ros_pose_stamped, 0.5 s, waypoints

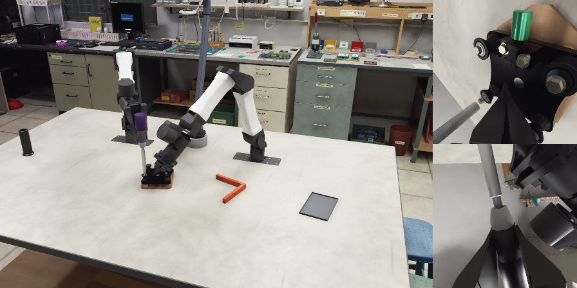R 422 -35 204, 69 70 -18, -71 71 1, 31. L 382 -16 43, 35 -55 -76, -9 78 -61, 0. Camera 1578 656 777, -86 -30 -41, -33 94 -1
right_pose: {position: {x: 0.4216, y: -0.0348, z: 0.2039}, orientation: {x: -0.293, y: 0.711, z: 0.247, w: 0.590}}
right_gripper: {position: 0.0310}
left_pose: {position: {x: 0.3815, y: -0.0162, z: 0.0433}, orientation: {x: -0.100, y: 0.932, z: -0.313, w: 0.154}}
left_gripper: {position: 0.0000}

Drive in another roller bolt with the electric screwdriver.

right_pose: {position: {x: 0.4239, y: -0.0402, z: 0.2043}, orientation: {x: -0.297, y: 0.708, z: 0.257, w: 0.587}}
right_gripper: {position: 0.0211}
left_pose: {position: {x: 0.3815, y: -0.0160, z: 0.0434}, orientation: {x: -0.096, y: 0.933, z: -0.311, w: 0.152}}
